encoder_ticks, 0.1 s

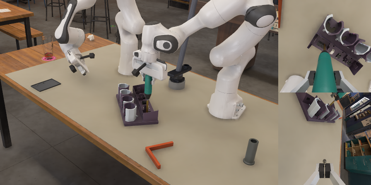R joints -14 13 -3 148 75 66 -33, 453 -329 113, 16 87 -48, 66 27 70, 2. L joints -75 32 108 149 -42 50 66, 398 120 209, 1 0 -100, 0 -100 0, 36. Camera 1479 1068 888, -65 -61 -46, -70 72 4
1893,2199,2010,3733,2896,2801,1677,2,1191,2414,3282,3749,1565,2616,2801,36

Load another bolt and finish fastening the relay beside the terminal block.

1890,2213,2014,3743,2924,2861,1858,0,1190,2411,3280,3753,1560,2608,2804,26
